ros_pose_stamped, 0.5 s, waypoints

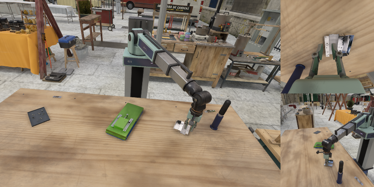R 673 340 44, -1 -2 -100, -46 -89 2, 27. Base. Camera 1270 -1 686, -82 3 -57, -1 100 8
pose: {position: {x: 0.6729, y: 0.3396, z: 0.0436}, orientation: {x: 0.971, y: -0.238, z: -0.002, w: 0.011}}
gripper: {position: 0.0270}
base: {forward: 0.0000, left: 0.0000, turn_left: 0.000}

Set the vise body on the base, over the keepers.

pose: {position: {x: 0.6622, y: 0.3454, z: 0.0198}, orientation: {x: 0.972, y: -0.235, z: -0.002, w: 0.014}}
